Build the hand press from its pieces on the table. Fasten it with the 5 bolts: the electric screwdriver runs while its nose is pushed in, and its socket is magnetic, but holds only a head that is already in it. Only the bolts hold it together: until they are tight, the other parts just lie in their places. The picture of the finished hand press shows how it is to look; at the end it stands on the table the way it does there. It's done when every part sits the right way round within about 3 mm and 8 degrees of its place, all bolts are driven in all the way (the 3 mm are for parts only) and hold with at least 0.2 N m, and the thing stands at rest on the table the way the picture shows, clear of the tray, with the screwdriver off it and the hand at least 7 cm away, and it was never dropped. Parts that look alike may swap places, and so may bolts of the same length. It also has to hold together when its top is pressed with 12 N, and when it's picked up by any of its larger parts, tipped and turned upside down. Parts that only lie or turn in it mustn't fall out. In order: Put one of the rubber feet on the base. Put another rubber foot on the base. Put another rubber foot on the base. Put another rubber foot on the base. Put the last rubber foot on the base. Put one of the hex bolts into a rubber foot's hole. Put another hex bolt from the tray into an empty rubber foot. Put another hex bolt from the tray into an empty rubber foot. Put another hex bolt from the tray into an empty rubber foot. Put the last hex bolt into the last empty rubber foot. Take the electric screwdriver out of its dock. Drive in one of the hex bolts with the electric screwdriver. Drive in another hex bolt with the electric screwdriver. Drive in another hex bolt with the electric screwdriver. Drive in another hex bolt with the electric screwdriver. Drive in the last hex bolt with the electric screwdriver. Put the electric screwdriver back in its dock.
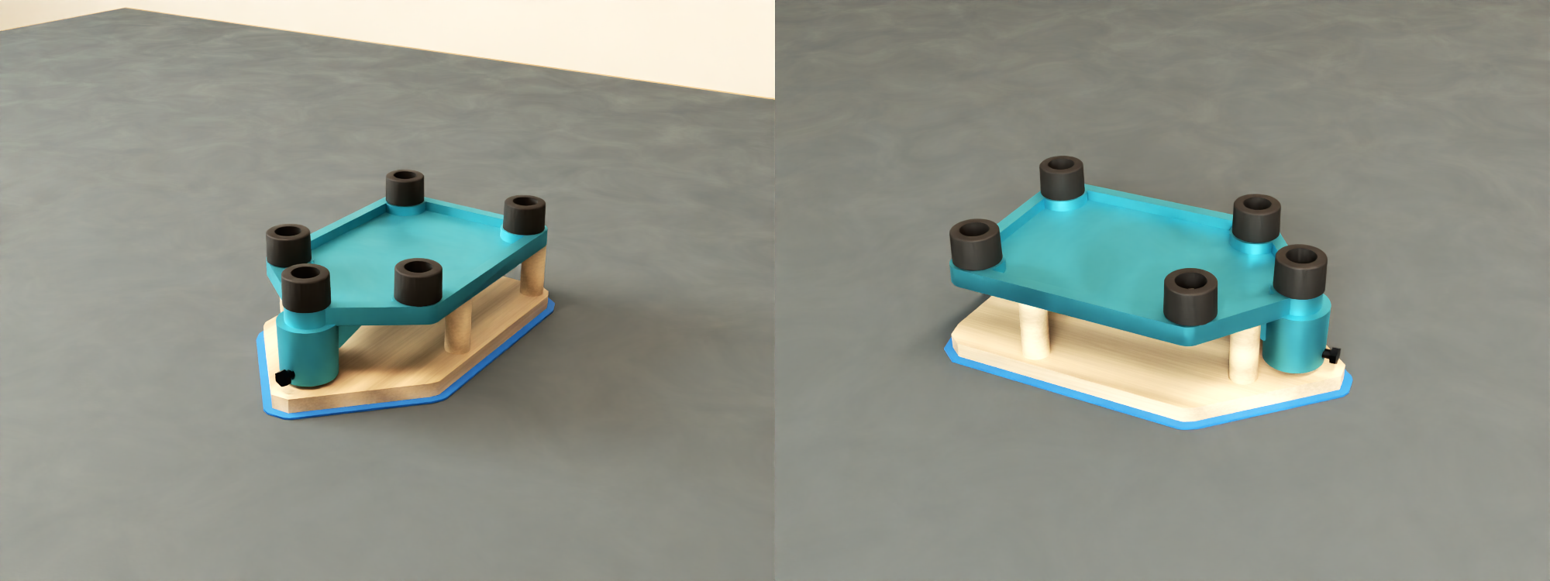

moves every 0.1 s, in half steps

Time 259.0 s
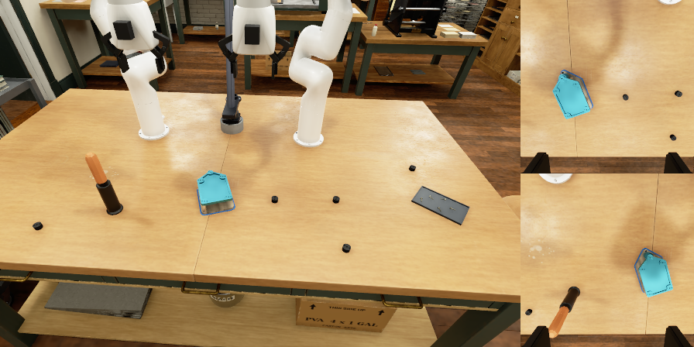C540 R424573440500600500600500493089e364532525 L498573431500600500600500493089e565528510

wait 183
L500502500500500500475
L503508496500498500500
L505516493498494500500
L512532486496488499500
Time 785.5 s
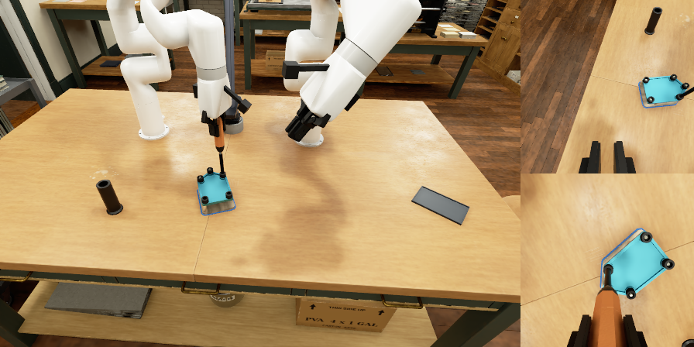C540 R470613432500600500457500410027e398528507 L519581378443582489482500598011e553528491

hold
hold
hold
R500512502
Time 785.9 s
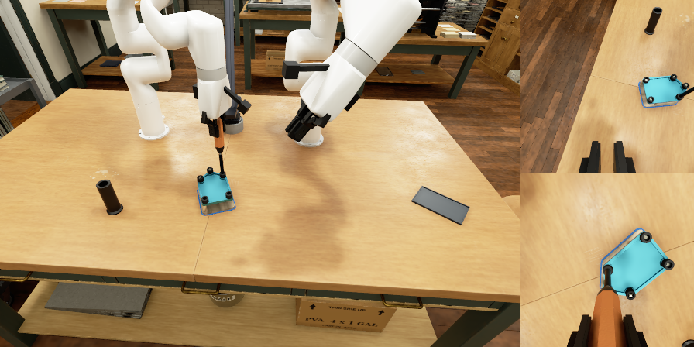C540 R470613432500600500457500410027e398528507 L519581378443582489482500598011e553528491

hold
R500512502
hold
R498512502
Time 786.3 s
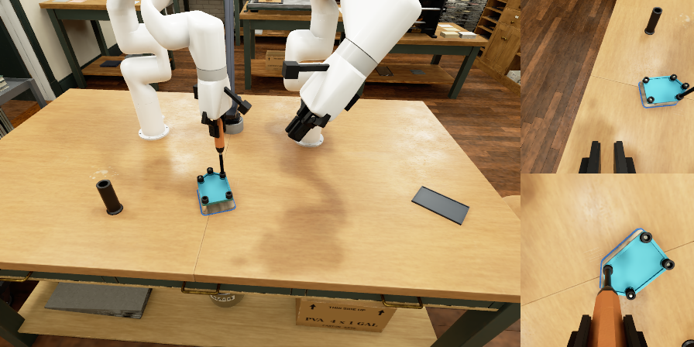C540 R471613432499600500457500410027e398528507 L519581378443582489482500598011e553528491

hold
hold
hold
hold
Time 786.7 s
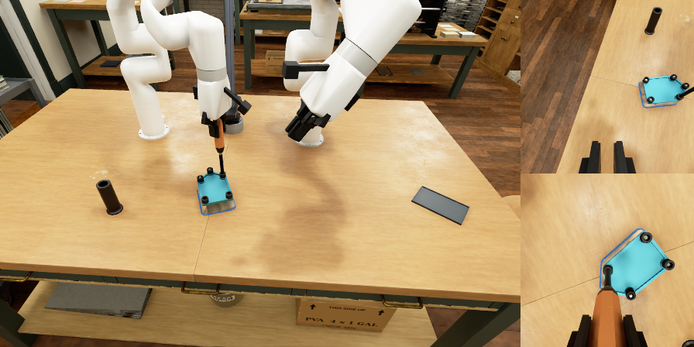C540 R470613432500600500457500410027e398528507 L519581378443582489482500598011e553528491

R497512504
hold
hold
R500514502
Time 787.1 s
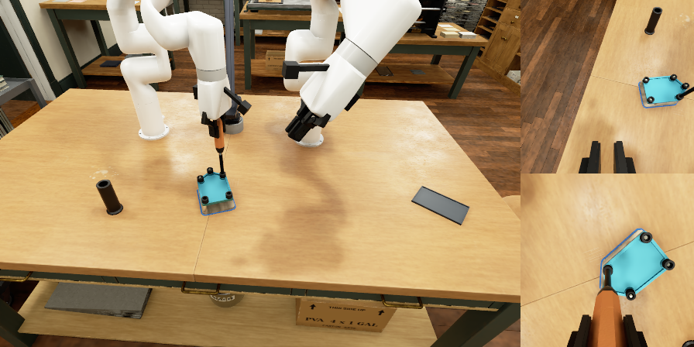C540 R470614432500600500457500410027e398528507 L519581378443582489482500598011e553528491

hold
hold
hold
hold
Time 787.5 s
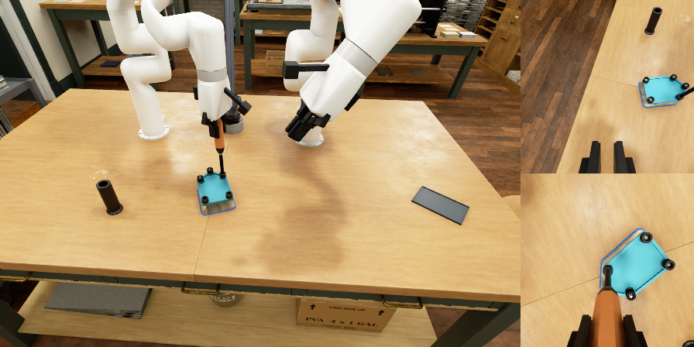C540 R470614432500600500457500410027e398528507 L519581378443582489482500598011e553528491

R498514502
hold
hold
hold
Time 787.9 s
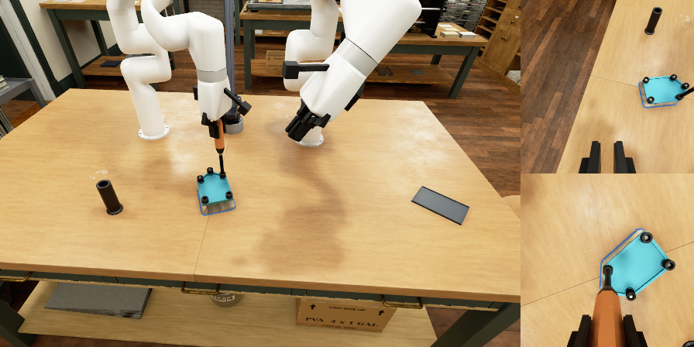C540 R470614432500600500457500410027e398528506 L519581378443582489482500598011e553528491

hold
hold
R497514504
hold
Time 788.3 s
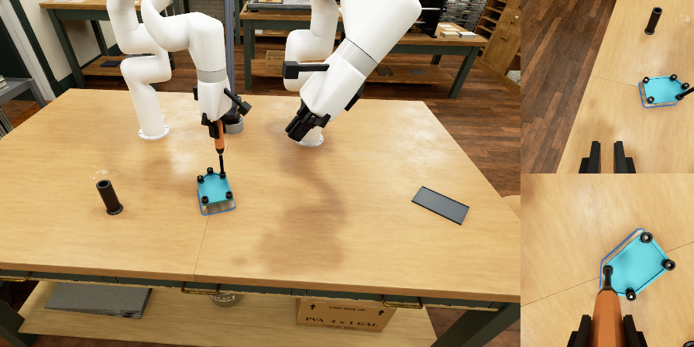C540 R470614432500600500457500410027e398528507 L519581378443582489482500598011e553528491

hold
hold
hold
R500514502
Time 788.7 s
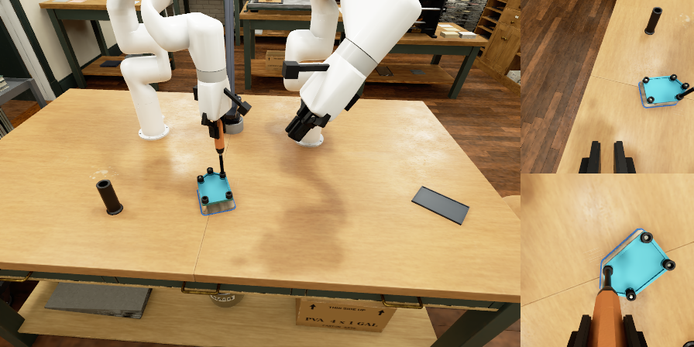C540 R470614432500600500457500410027e398528507 L519581378443582489482500598011e553528491

hold
hold
hold
hold
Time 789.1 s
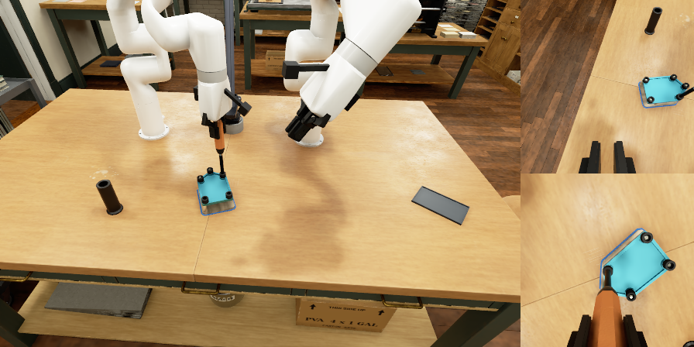C540 R471614432499600500457500410027e398528506 L519581378443582489482500598011e553528491

hold
hold
R498514502
hold
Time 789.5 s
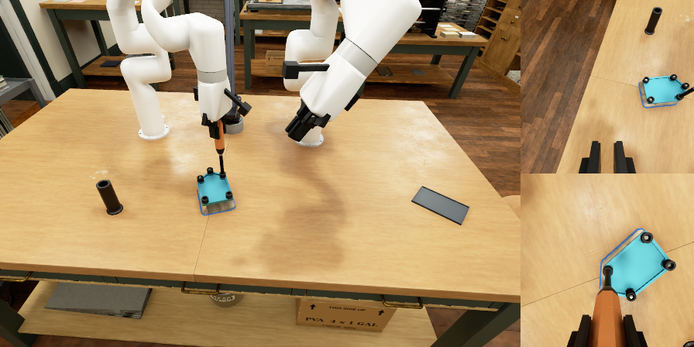C540 R470615432500600500457500410027e398528506 L519581378443582489482500598011e553528491

hold
hold
hold
hold
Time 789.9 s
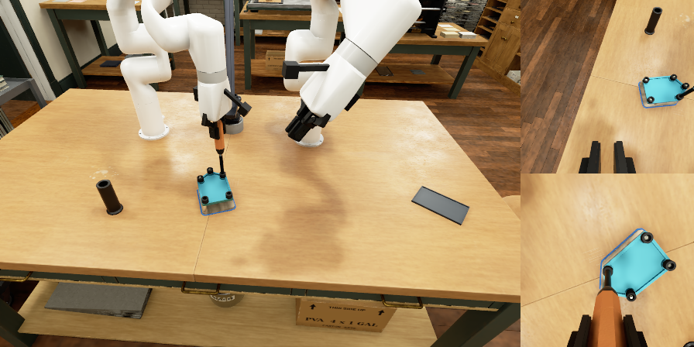C540 R470615432500600500457500410027e398528506 L519581378443582489482500598011e553528491

R497514504
hold
hold
hold
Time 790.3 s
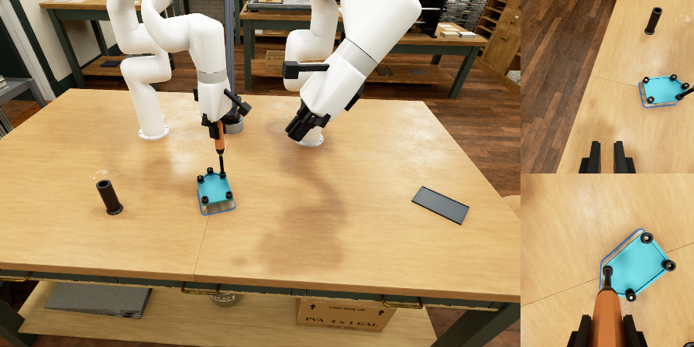C540 R470615432500600500457500410027e398528506 L519581378443582489482500598011e553528491

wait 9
R498512502
R497506504
R497498504
R493488505
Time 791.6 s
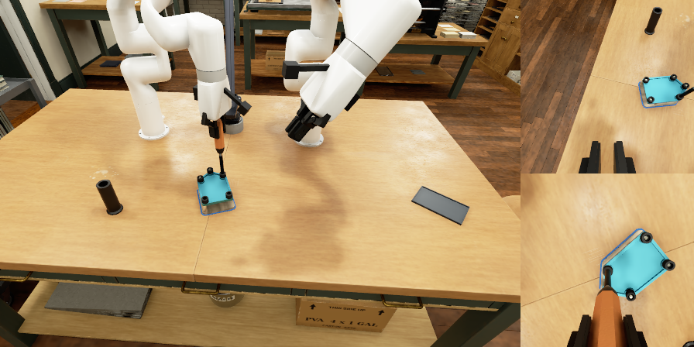C540 R470614432500600500457500410027e398528507 L519581378443582489482500598011e553528491

R484480510
R474466514
R457468520
R448476521
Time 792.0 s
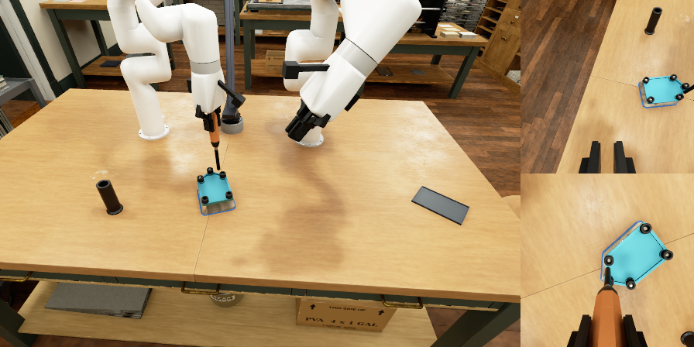C540 R465609435500600500457500410027e395527513 L519581378443582489482500598011e553528491

R451486519
R459498518
R468504513500500500500
R483504508
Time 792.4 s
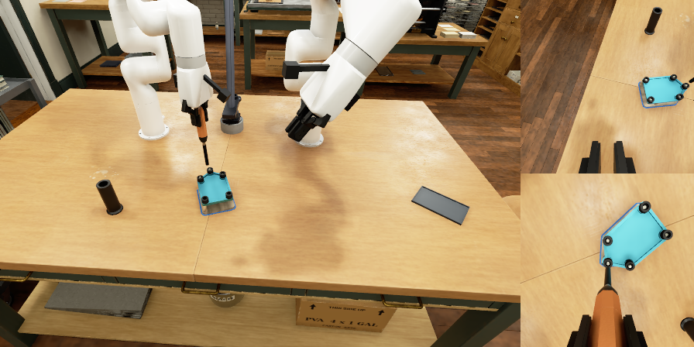C540 R456608438500600500457500410027e392527522 L519581378443582489482500598011e553528491

R493502503
hold
hold
R500498500
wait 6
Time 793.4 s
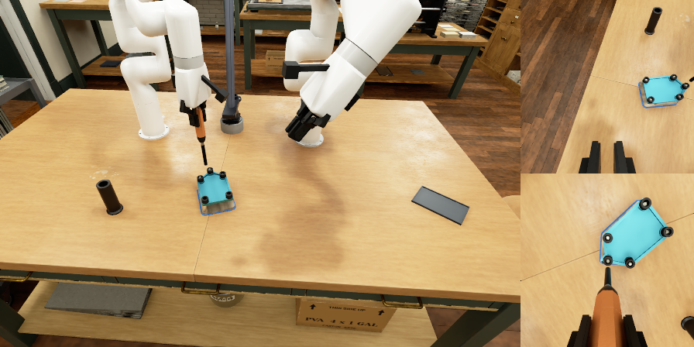C540 R456608439500600500457500410027e392527523 L519581378443582489482500598011e553528491

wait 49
R502500500
R506502499
R508504497
R509504495
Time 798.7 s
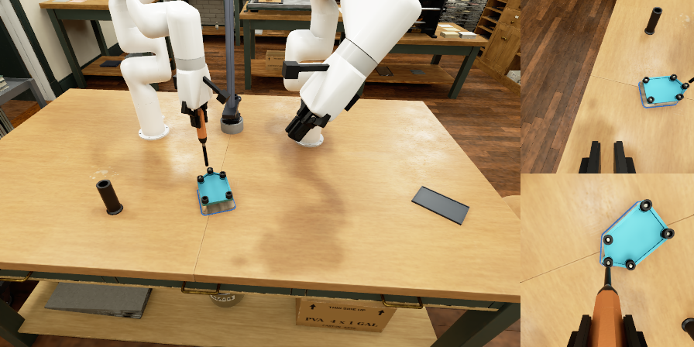C540 R457609438500600500457500410027e392527522 L519581378443582489482500598011e553528491

R509504495
R509506495
R508506497
R507506497
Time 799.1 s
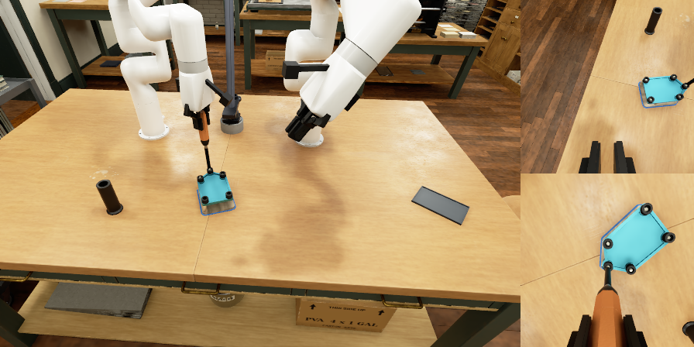C540 R458611438500600500457500410027e393527520 L519581378443582489482500598011e553528491

R502504498
R500504500
R498504500
hold
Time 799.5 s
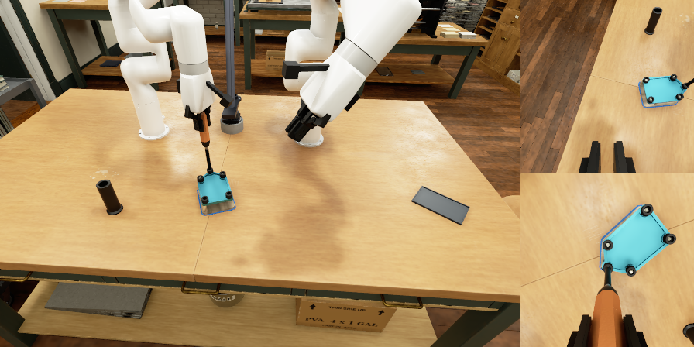C540 R459612437500600500457500410027e393527519 L519581378443582489482500598011e553528491

R500502500
R500502500
R500504500
R500506500
R500498500
hold
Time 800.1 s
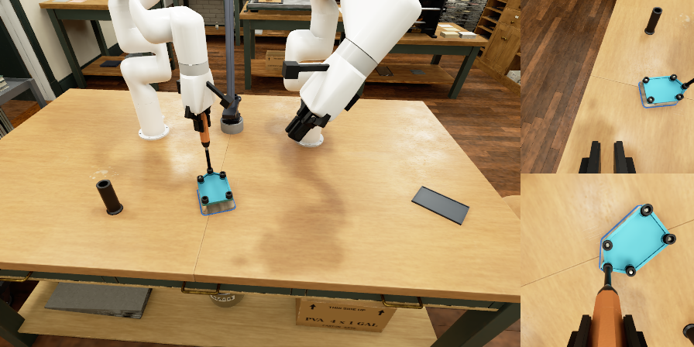C540 R459612437500600500457500410027e393527519 L519581378443582489482500598011e553528491

hold
hold
R500498500
hold
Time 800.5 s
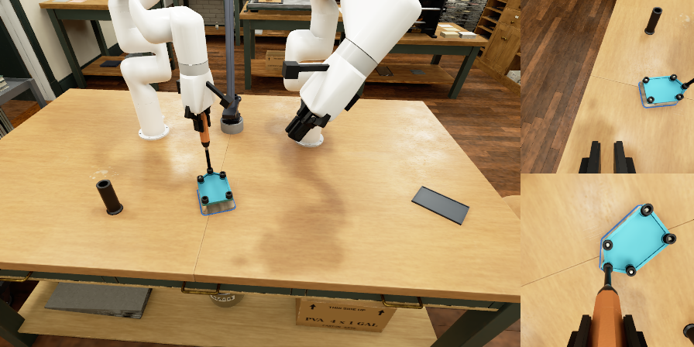C540 R459612437500600500457500410027e393527519 L519581378443582489482500598011e553528491

hold
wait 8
R502498498
hold
hold
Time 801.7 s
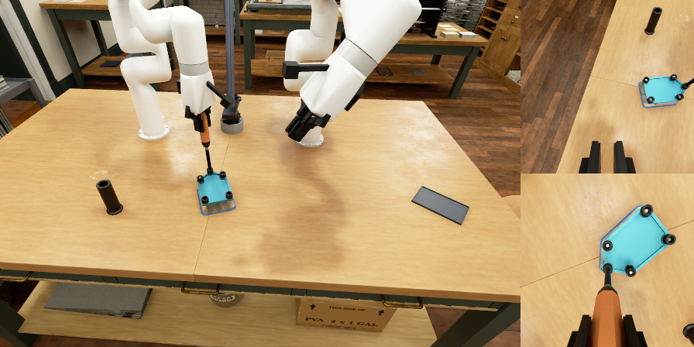C540 R459612437500600500457500410027e393527519 L519581378443582489482500598011e553528491

hold
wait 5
R500502502
R498506502
R498512502
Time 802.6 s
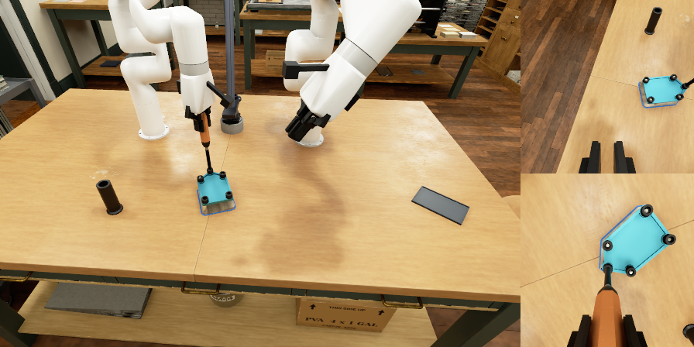C540 R459612437500600500457500410027e393527519 L519581378443582489482500598011e553528491

R498514502
hold
R500510502
R500512502
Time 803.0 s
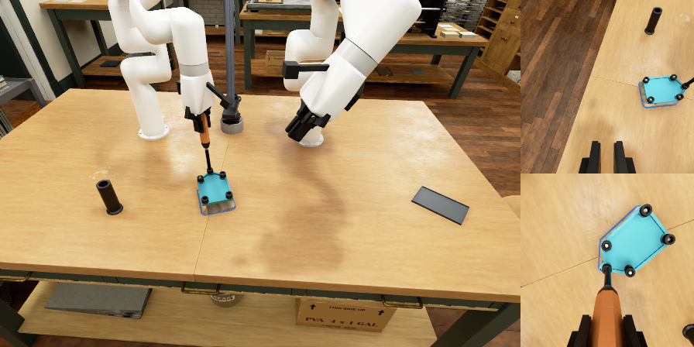C540 R459612437500600499457499410027e393527519 L519581378443582489482500598011e553528491

hold
R499514504
hold
hold
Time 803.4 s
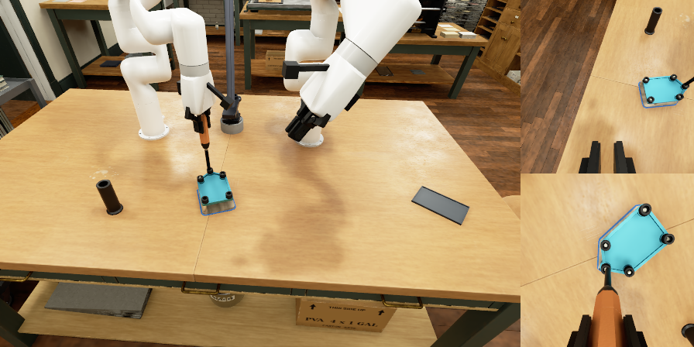C540 R458613437499600499457499410027e393527519 L519581378443582489482500598011e553528491

hold
R501514504
hold
hold
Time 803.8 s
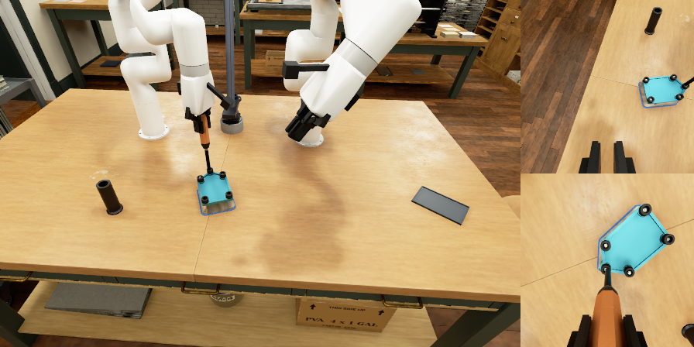C540 R459613437499600499457499410027e393527519 L519581378443582489482500598011e553528491

hold
hold
hold
hold
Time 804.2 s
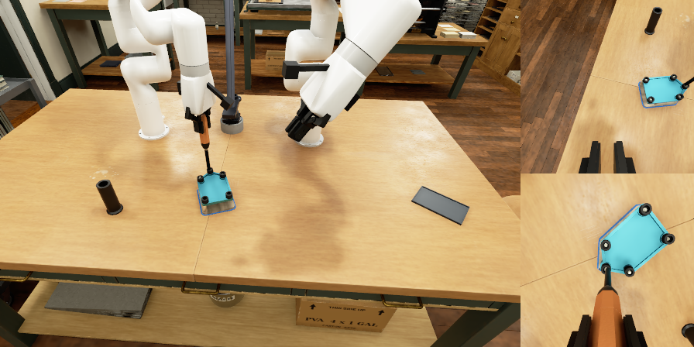C540 R459613437499600499457499410027e393527519 L519581378443582489482500598011e553528491

hold
hold
hold
hold
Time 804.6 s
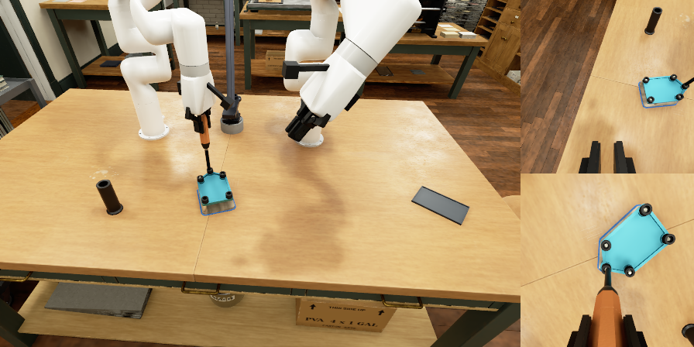C540 R459613437499600499457499410027e393527519 L519581378443582489482500598011e553528491

hold
hold
hold
hold
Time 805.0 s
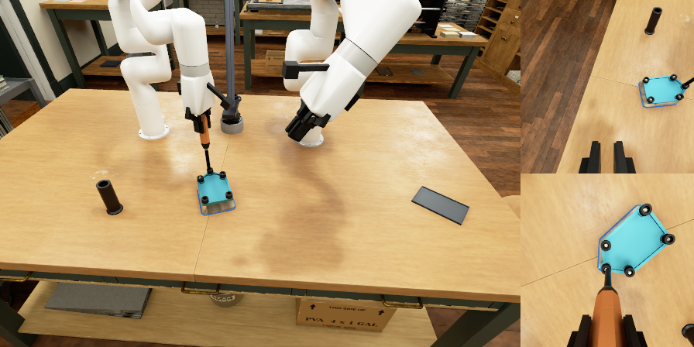C540 R459613437499600499457499410027e393527519 L519581378443582489482500598011e553528491

hold
hold
hold
hold
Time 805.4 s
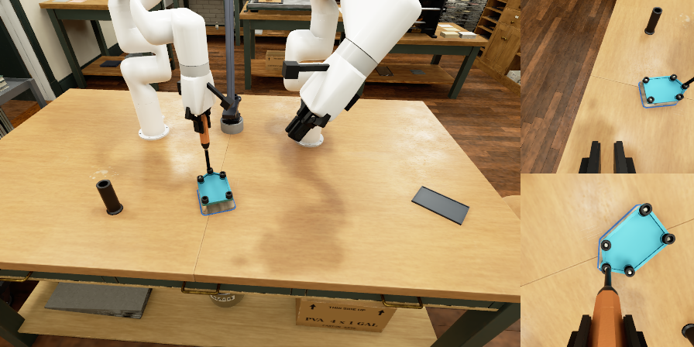C540 R459613437499600499457499410027e393527519 L519581378443582489482500598011e553528491

hold
hold
hold
hold
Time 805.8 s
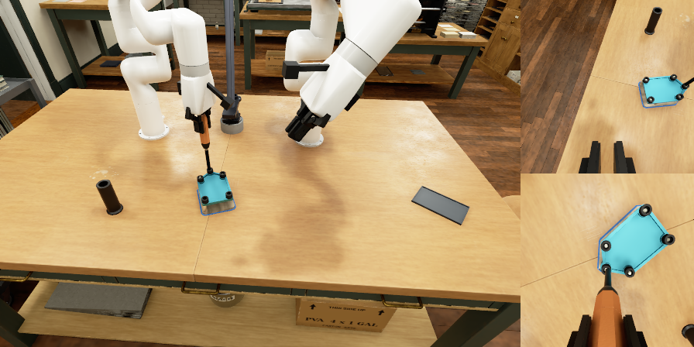C540 R459613437499600499457499410027e393527519 L519581378443582489482500598011e553528491

hold
hold
hold
hold
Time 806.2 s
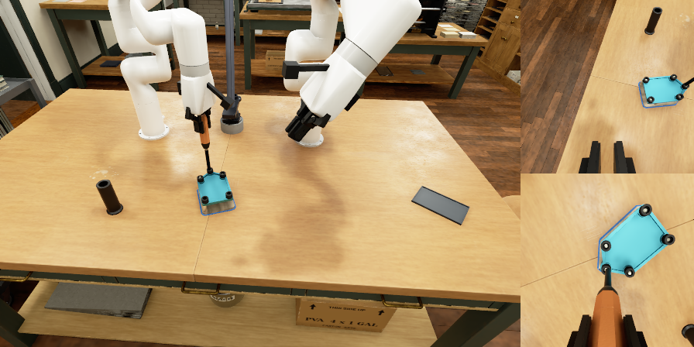C540 R459613437499600499457499410027e393527519 L519581378443582489482500598011e553528491

hold
hold
hold
hold
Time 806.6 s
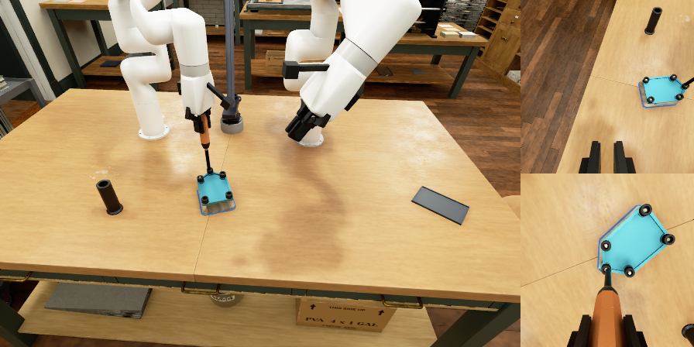C540 R459613437499600499457499410027e393527519 L519581378443582489482500598011e553528491

hold
hold
hold
hold
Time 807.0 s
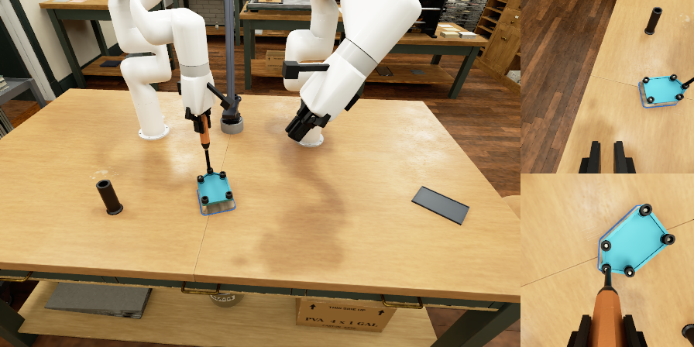C540 R459613437499600499457499410027e393527519 L519581378443582489482500598011e553528491

hold
hold
hold
hold
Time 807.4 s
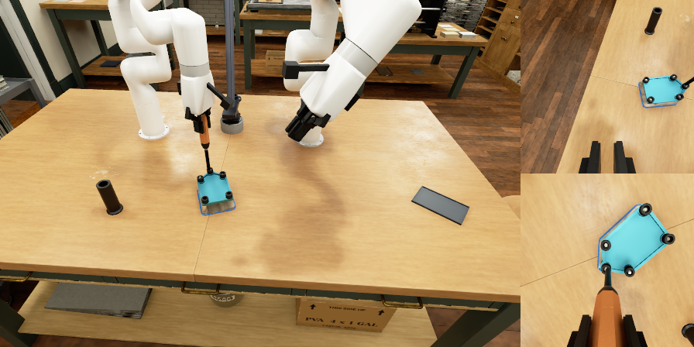C540 R459613437499600499457499410027e393527519 L519581378443582489482500598011e553528491

hold
hold
hold
hold
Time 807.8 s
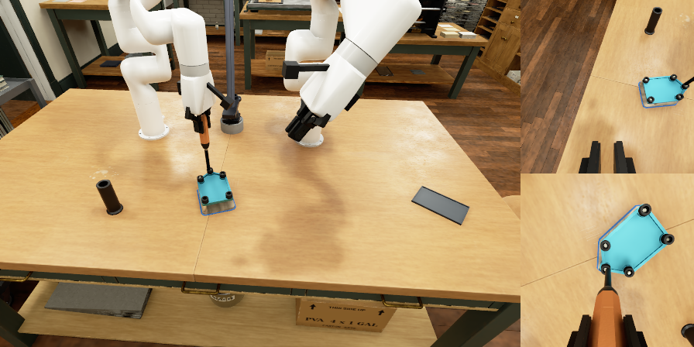C540 R459613437500600499457499410027e393527519 L519581378443582489482500598011e553528491

hold
hold
hold
hold
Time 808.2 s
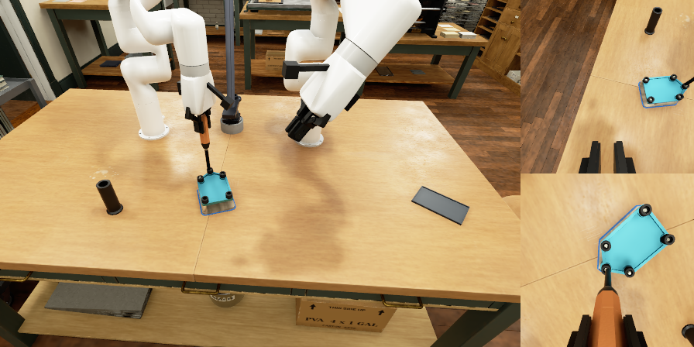C540 R459613437499600499457499410027e393527519 L519581378443582489482500598011e553528491

hold
hold
hold
hold
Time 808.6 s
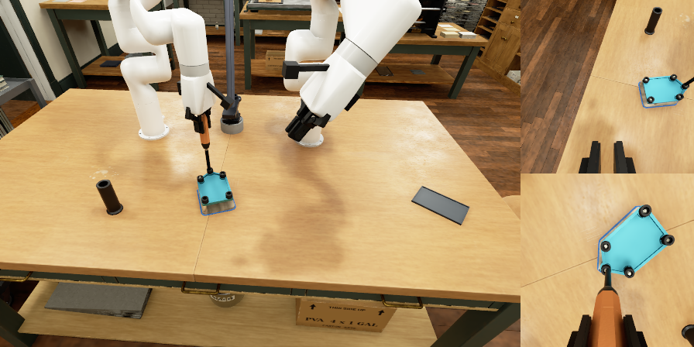C540 R459613437500600499457499410027e393527519 L519581378443582489482500598011e553528491

hold
hold
hold
hold
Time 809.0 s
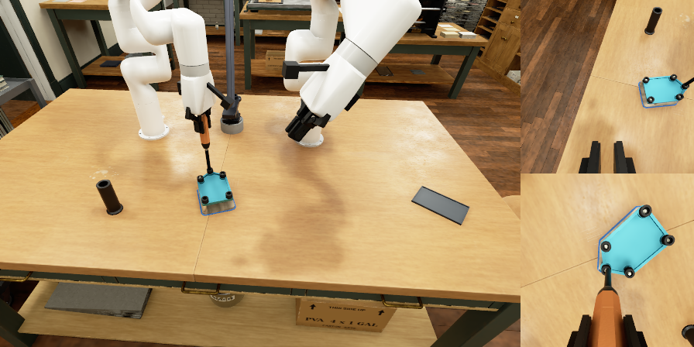C540 R459613437500600499457499410027e393527519 L519581378443582489482500598011e553528491

hold
hold
hold
hold
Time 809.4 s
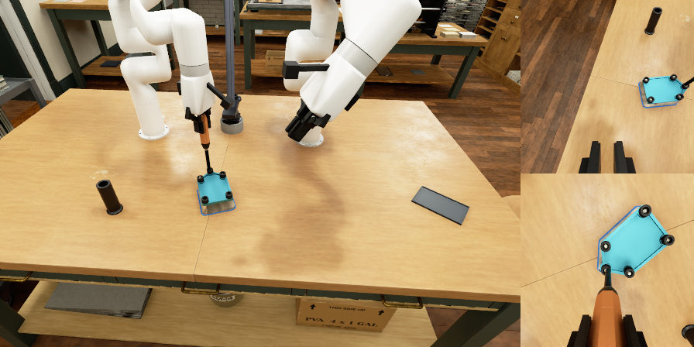C540 R459613437500600499457499410027e393527519 L519581378443582489482500598011e553528491

hold
hold
hold
hold
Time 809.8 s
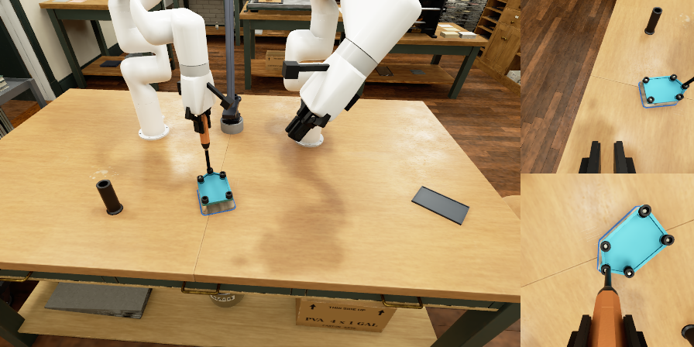C540 R459613437500600499457499410027e393527519 L519581378443582489482500598011e553528491

hold
hold
hold
hold
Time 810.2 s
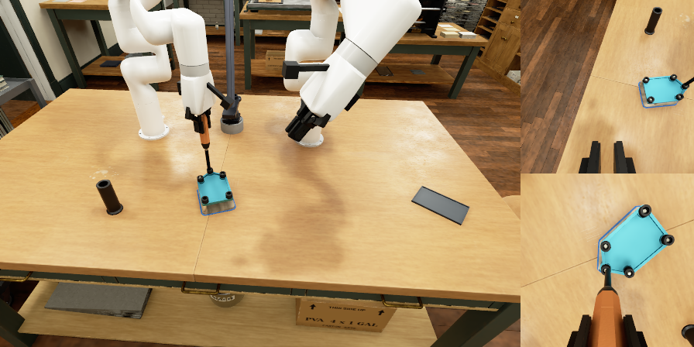C540 R459613437500600498457499410027e393527519 L519581378443582489482500598011e553528491

hold
hold
hold
hold
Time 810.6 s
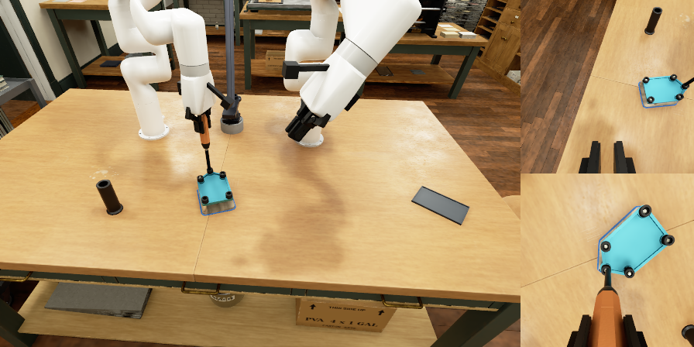C540 R459613437500600499457499410027e393527519 L519581378443582489482500598011e553528491

hold
hold
hold
hold
